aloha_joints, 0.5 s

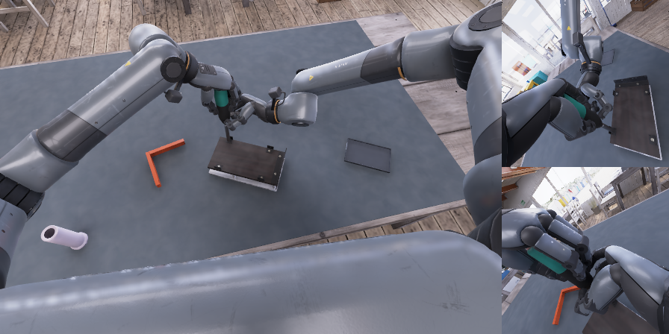R joints 79 49 -113 83 -124 -24 -62, 545 17 166, -22 91 -34, 97 16 -20, 17, tips 17 22 108, 26 68 109, 6 44 75, -13 40 66. L joints 41 40 -43 108 70 -67 -17, 542 14 214, 1 -3 -100, -26 97 -3, 25, tips 18 -27 124, 25 -67 124, 6 -69 124, -14 -61 121. Torso joints 717. Base. Camera 114 -8 691, 45 -6 -89, -12 -99 0
[0.718, 0.698, -0.756, 1.882, 1.218, -1.169, -0.300, 0.26, 0.018, -0.027, 0.124, 0.025, -0.067, 0.124, 0.006, -0.069, 0.124, -0.014, -0.061, 0.121, 1.385, 0.858, -1.973, 1.457, -2.165, -0.419, -1.078, 0.18, 0.017, 0.022, 0.108, 0.026, 0.068, 0.109, 0.006, 0.044, 0.075, -0.013, 0.040, 0.066, 0.717, 0.000, 0.000, 0.000]

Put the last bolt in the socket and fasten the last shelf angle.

[0.717, 0.699, -0.755, 1.885, 1.217, -1.170, -0.299, 0.10, 0.023, -0.065, 0.107, 0.024, -0.045, 0.116, 0.005, -0.053, 0.117, -0.014, -0.061, 0.121, 1.380, 0.856, -1.972, 1.453, -2.165, -0.420, -1.081, 0.00, 0.020, 0.046, 0.098, 0.024, 0.045, 0.096, 0.006, 0.044, 0.072, -0.013, 0.040, 0.064, 0.717, 0.000, 0.000, 0.000]
